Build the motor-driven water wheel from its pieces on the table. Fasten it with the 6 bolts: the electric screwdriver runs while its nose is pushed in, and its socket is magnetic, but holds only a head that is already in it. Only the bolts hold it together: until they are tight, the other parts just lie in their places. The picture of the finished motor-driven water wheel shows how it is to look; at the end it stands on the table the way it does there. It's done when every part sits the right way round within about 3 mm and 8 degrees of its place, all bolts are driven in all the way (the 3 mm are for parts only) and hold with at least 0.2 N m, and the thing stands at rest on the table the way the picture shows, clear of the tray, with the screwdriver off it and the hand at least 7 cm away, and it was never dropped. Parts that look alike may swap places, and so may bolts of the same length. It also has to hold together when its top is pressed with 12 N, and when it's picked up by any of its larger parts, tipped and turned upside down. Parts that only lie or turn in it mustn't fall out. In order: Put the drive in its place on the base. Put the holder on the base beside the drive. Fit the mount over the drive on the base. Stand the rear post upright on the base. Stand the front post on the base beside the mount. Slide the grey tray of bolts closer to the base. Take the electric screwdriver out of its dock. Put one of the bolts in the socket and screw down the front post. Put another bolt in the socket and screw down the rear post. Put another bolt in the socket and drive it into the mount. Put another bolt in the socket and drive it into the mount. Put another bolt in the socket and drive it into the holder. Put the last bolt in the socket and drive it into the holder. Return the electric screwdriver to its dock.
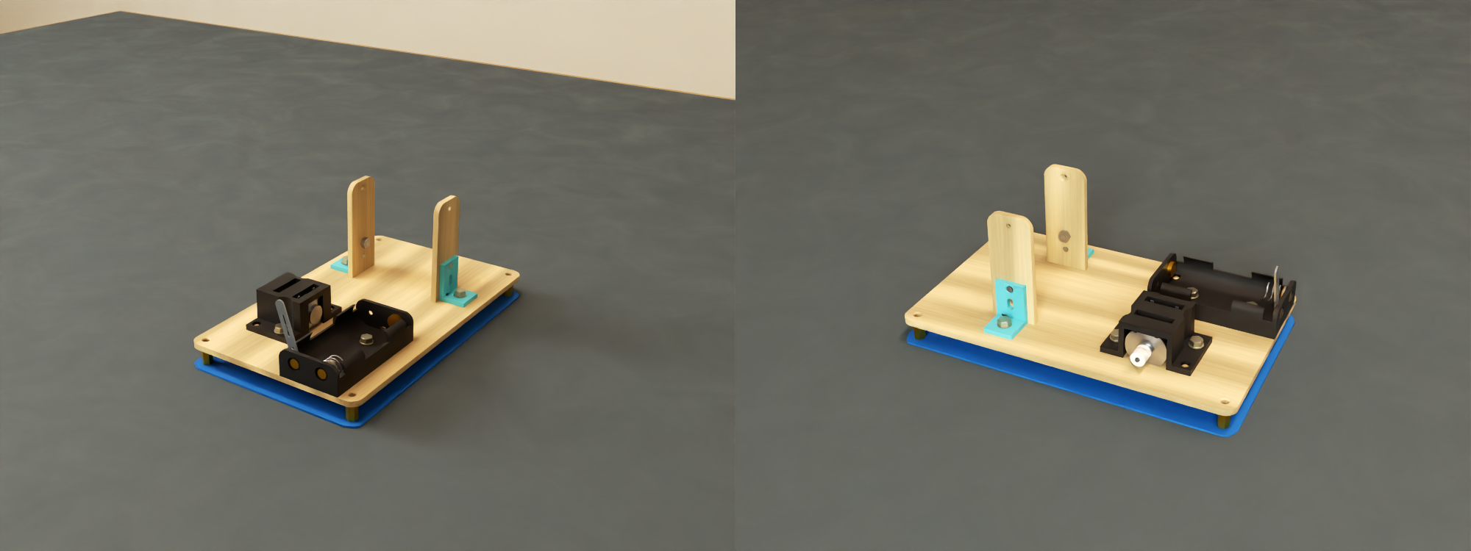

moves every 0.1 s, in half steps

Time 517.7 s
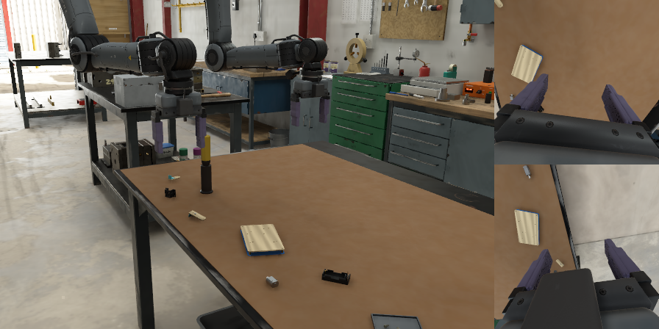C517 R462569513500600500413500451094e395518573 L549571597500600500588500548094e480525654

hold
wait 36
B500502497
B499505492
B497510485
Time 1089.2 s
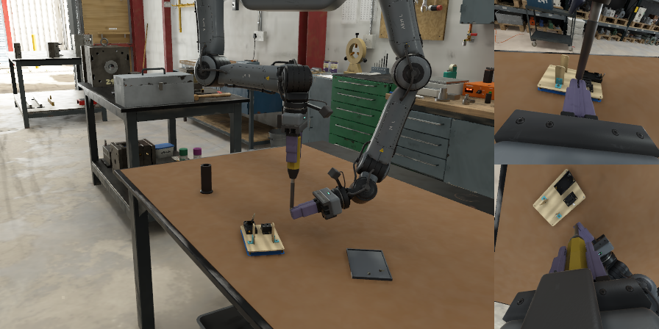C517 R533587552499600500535500594032e475533615 L533626552405526482481501598002e614529572

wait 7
R500498500
hold
R499496498
hold
R500498500
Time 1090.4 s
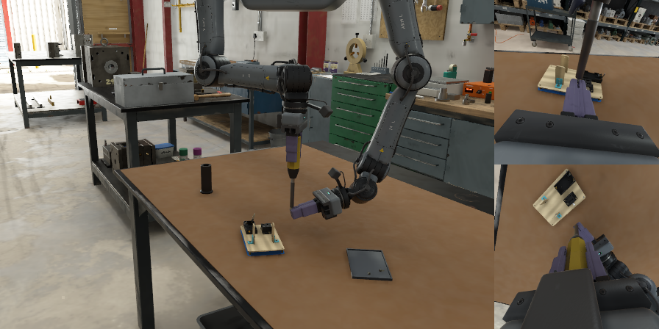C517 R533587552500600500535500594032e475533615 L533626552405526482481501598002e614529572

hold
hold
hold
hold
hold
hold
hold
hold
R500496500
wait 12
R499500498
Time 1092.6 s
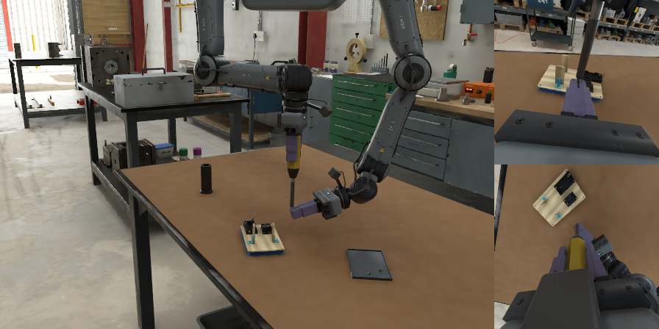C517 R533587552500600500535500594032e475533615 L533626552405526482481501598002e614529572

R499504498
R500504500500496500500
R498502501500488500500
R497502499500474500500
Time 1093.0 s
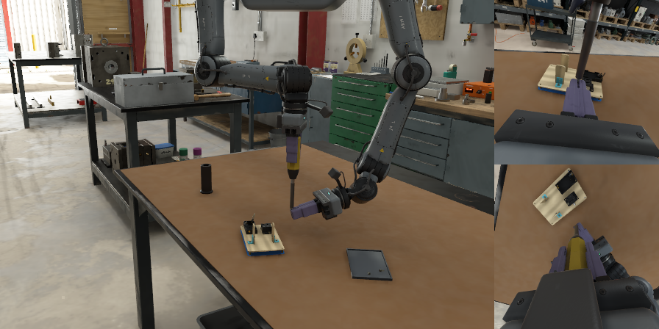C517 R533587552500600500528500596032e476533615 L533627552405527482481501598002e614529572

R497502499500462500500
R500502500500458500500
R500502500500458500500
R500500500500456500500
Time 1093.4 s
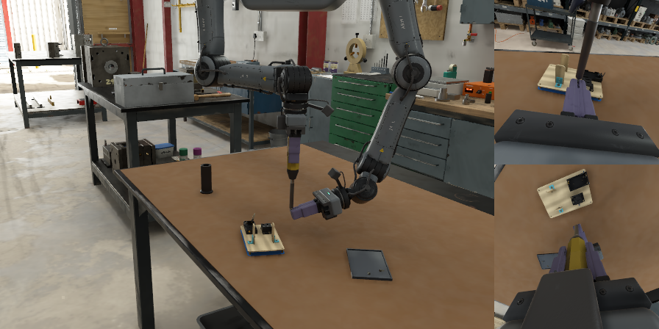C517 R533588552499600500496500600032e475533617 L533627552405526482481501598002e614529572

R500500500500456500500
R501498502502458499500
R500500500502458499500
R500500500500456500500
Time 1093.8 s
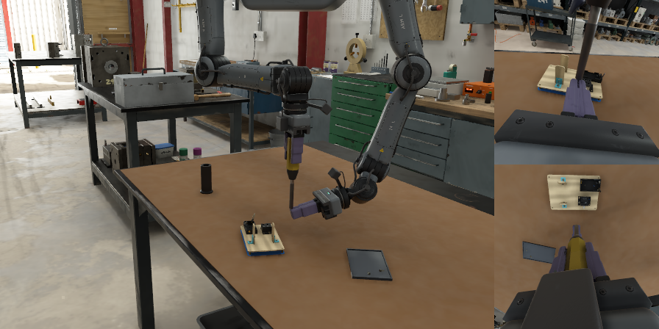C517 R533588552499600500463500593032e475534619 L533627552405526482481501598001e615529572

R500498500500456500500
R499498498502458499500
R501500497502458499500
R502500499500456500500
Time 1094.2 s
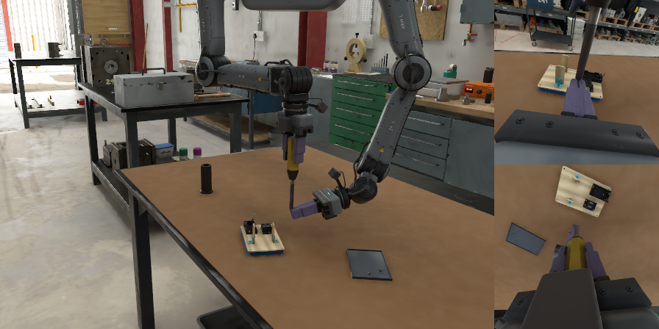C517 R533588552499600500438500578032e476534620 L533627552405526482481501598001e614529572

R500498500500458500500
R501498502500458500500
R501498502500456500500
R500498500502458499500
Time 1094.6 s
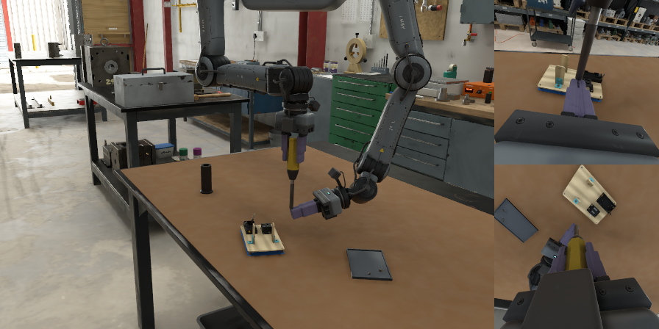C517 R533588552499600499415500553032e475534621 L533626552405526482481501598001e614529572

R499498498502458499500
R500500500502456499500
R500500500502464499500
hold
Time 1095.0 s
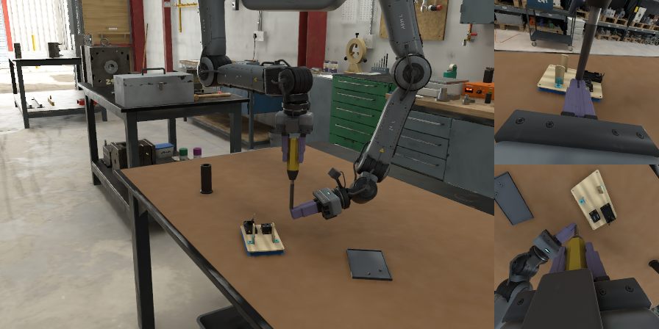C517 R533588552500600500403500523032e477534622 L533627552405526482481501598001e614529572

R500498500500500500500
hold
hold
hold
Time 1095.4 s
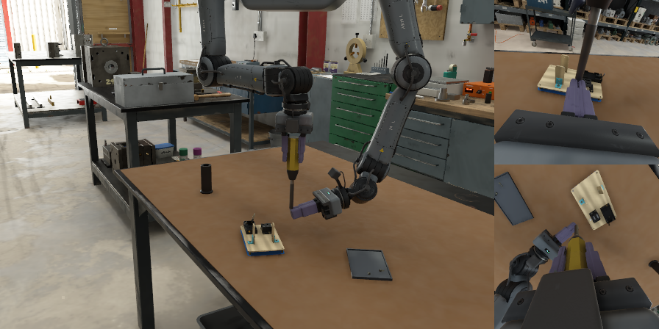C517 R533588552500600500403500524032e476534622 L533626552405526482481501598001e614529572

hold
R500498500503500501500
hold
hold
hold
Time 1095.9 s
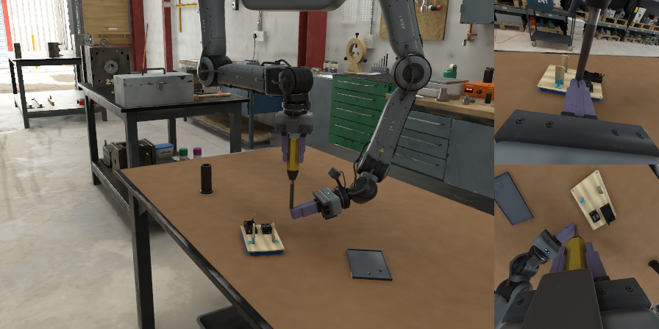C517 R533588552500600500403500525032e477534622 L533626552405526482481501598001e614529572

hold
hold
R499498498
hold
R502498499
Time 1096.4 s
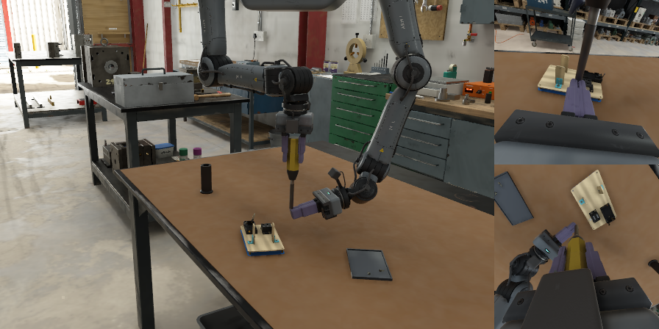C517 R533588552500600500403500525032e477534622 L533626552405526482481501598001e614529572

hold
R500498500
hold
hold
hold
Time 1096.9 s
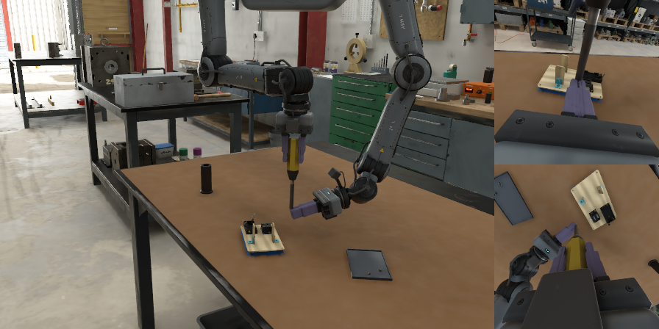C517 R533588552499600501403499525032e477534622 L533626552405526482481501598001e614529572

hold
hold
hold
R500496500
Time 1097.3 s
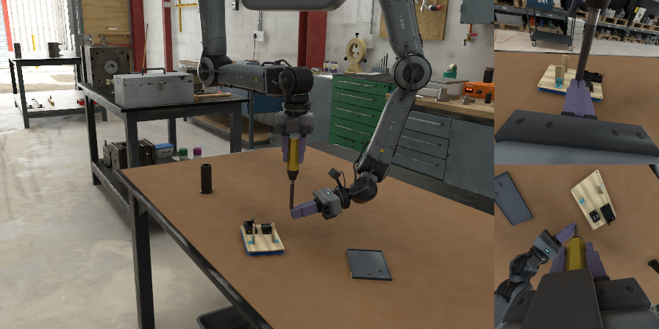C517 R533588552499600500403499525032e477534622 L533626552405526482481501598001e614529572

hold
hold
hold
hold
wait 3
